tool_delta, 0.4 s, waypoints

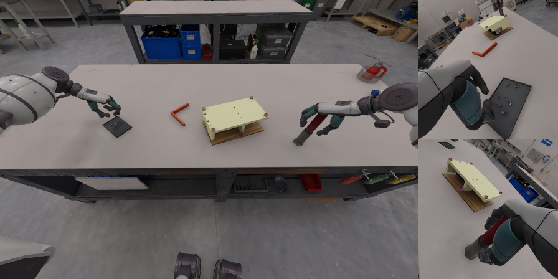R 468 479 417, -5 100 4, -70 -6 71, 53, tips 22 21 153, 34 95 155, 9 95 155. L -533 548 560, 10 99 -9, -96 8 -28, 5, tips 24 -40 133, 27 -76 135, 9 -54 93. Base. Head 8 54. Camera 601, 0 81 59, 100 0 0

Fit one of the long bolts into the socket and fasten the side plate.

R500500501500500500501t500500500i500500500m500500500 L494496519491500514499t500500500i499500500m500500500 E499500
